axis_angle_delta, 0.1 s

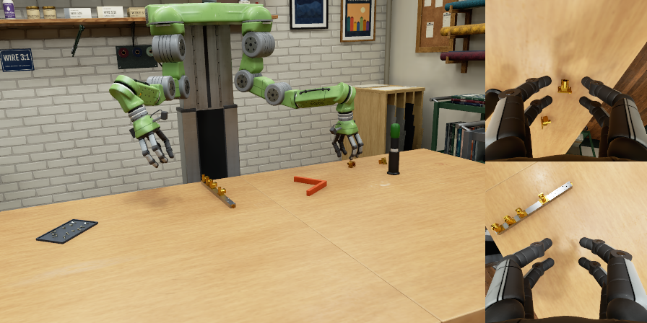R 507 -335 920, 21 36 -91, 87 -50 0, 41, tips 19 -29 146, 18 29 146, -18 28 147, -18 -29 147. L 421 438 819, -4 12 -99, -97 -26 1, 46, tips 19 31 146, 18 -31 146, -18 -31 147, -18 31 147. Base. Camera 1859 -553 1242, -91 33 -25, 35 93 -5

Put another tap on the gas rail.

right position: 0.0 0.0 0.0; gripper: 4.2; thumb: 0.0 -0.1 0.0; index: 0.0 0.0 0.0; middle: 0.0 0.0 0.0; ring: 0.0 -0.1 0.0
left position: 0.0 -0.1 -0.2; gripper: 4.5; thumb: 0.0 -0.2 0.0; index: 0.0 0.2 0.0; middle: 0.0 0.2 0.0; ring: 0.0 -0.2 0.0
base: 0.0 0.0 0.0
